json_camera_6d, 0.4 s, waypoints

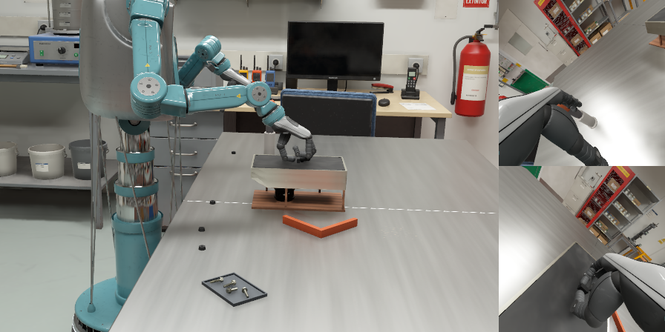R 131 -6 1754, 3 96 27, 100 -1 -7, 2, tips 18 34 106, 19 60 108, 6 43 72. L -31 -192 2143, -2 96 26, -98 3 -18, 96, tips 15 12 123, 21 -106 124, 4 -106 125. Base. Camera 1323, 2 -96 -26
{"right": {"position": [0.131, -0.006, 1.754], "rotation": [0.063, -0.274, 0.960, 0.997, -0.015, -0.070], "gripper": 0.002, "thumb": [0.018, 0.034, 0.106], "index": [0.019, 0.060, 0.108], "middle": [0.006, 0.043, 0.072]}, "left": {"position": [-0.031, -0.192, 2.143], "rotation": [0.181, 0.262, -0.948, -0.983, 0.032, -0.179], "gripper": 0.096, "thumb": [0.015, 0.012, 0.123], "index": [0.021, -0.106, 0.124], "middle": [0.004, -0.106, 0.125]}, "base": [0.000, 0.000, 0.000]}

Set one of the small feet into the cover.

{"right": {"position": [0.134, -0.007, 1.755], "rotation": [0.063, -0.275, 0.959, 0.997, -0.015, -0.070], "gripper": 0.011, "thumb": [0.018, 0.028, 0.106], "index": [0.017, 0.065, 0.108], "middle": [0.006, 0.044, 0.074]}, "left": {"position": [-0.031, -0.192, 2.143], "rotation": [0.181, 0.262, -0.948, -0.983, 0.032, -0.179], "gripper": 0.096, "thumb": [0.015, 0.012, 0.123], "index": [0.021, -0.106, 0.124], "middle": [0.004, -0.106, 0.125]}, "base": [0.000, 0.000, 0.000]}
